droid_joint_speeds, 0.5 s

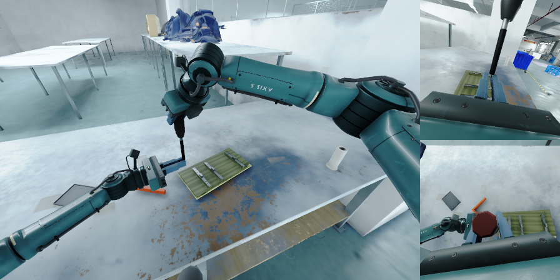R joints 100 19 -82 91 -103 68 37, 549 47 1089, 50 40 -77, 63 -78 0, 30. L joints 39 41 -57 92 -30 25 -97, 537 48 923, 42 -91 0, -91 -42 0, 9. Torso joints 361. Base. Camera 117 -9 1306, 82 -8 -57, -10 -99 0

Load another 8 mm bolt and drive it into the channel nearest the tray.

[-0.09, 0.02, -0.03, -0.07, -0.04, -0.08, -0.09, 0.99, -0.03, 0.13, 0.02, 0.02, 0.02, 0.11, 0.03, 0.88, 0.000, 0.000, 0.000, 0.000]
